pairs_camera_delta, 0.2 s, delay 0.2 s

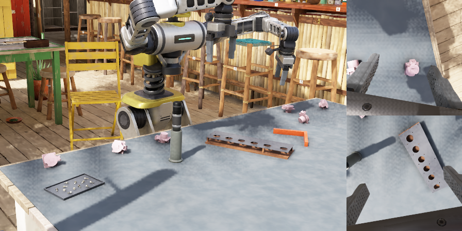R 168 -207 1602, -3 96 29, 71 -18 68, 110. L 475 -165 2017, -9 86 50, -7 -51 86, 72. Base. Camera 589, 2 -96 -29

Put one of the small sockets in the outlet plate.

R: position x=+0 y=+0 z=+0 | L: position x=+21 y=+15 z=+24 rotation rx=+4.3 ry=-23.3 rz=-13.2 | base forward=+0 left=+0 turn_left=+0.0
